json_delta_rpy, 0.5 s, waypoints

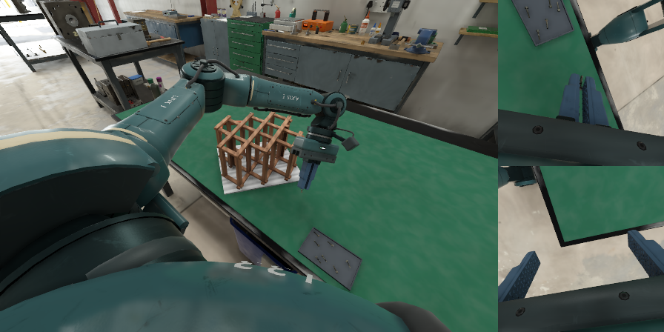R 398 -290 270, 0 0 -100, 100 0 0, 110. L 431 148 159, -53 -16 -84, -74 58 35, 6. Base. Head 41 45. Camera 91 53 546, 54 46 -71, 65 -76 0

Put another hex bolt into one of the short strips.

{"right": {"position": {"x": 0.1, "y": 0.3, "z": 0.4}, "rotation": {"roll": -0.3, "pitch": 0.0, "yaw": -0.1}}, "left": {"position": {"x": 30.0, "y": 113.1, "z": 60.4}, "rotation": {"roll": 20.9, "pitch": -8.2, "yaw": 9.2}, "grip": 0.00}, "base": {"forward": 0.1, "left": -0.1, "turn_left": 0.0}, "head": {"pan": -0.1, "tilt": 0.0}}
